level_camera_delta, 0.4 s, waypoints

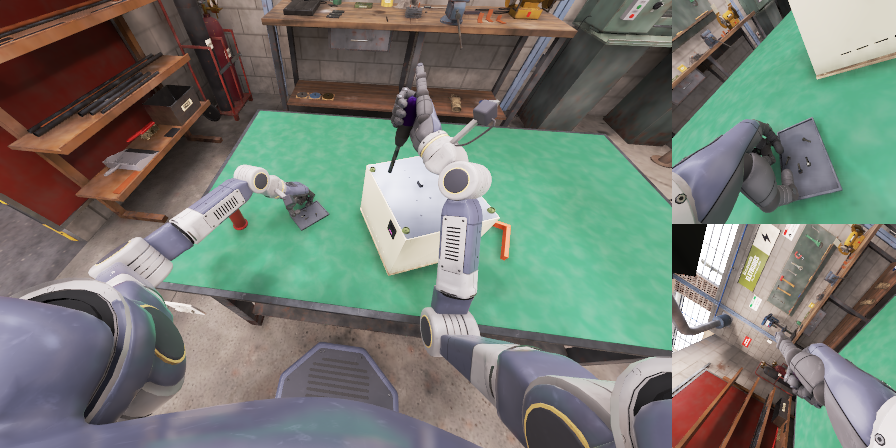R 101 229 483, -87 -15 47, 47 -3 88, 0, tips 65 95 80, 21 41 76, 5 35 70, -11 33 67, -29 46 75. L -115 608 489, 7 100 -6, -67 0 -74, 14, tips 18 -27 107, 18 -68 108, 7 -44 74, -10 -40 66, -21 -39 59. Base. Camera 1381, 0 82 58, 100 0 0

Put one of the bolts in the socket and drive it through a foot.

R500500500500500500500t499501500i500500497m500502497r500501496l500500499 L499508500500500500501t500501500i500500500m500500500r500500500l500500500 B500500500
